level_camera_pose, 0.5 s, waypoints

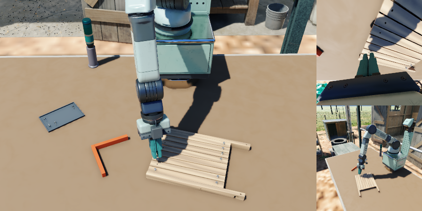R -10 851 714, 8 96 -28, 95 0 30, 6. Camera 915, 0 67 74, 100 0 0
R498713429508596472595500530006

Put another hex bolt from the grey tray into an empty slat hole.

R497718428508596472595500530000
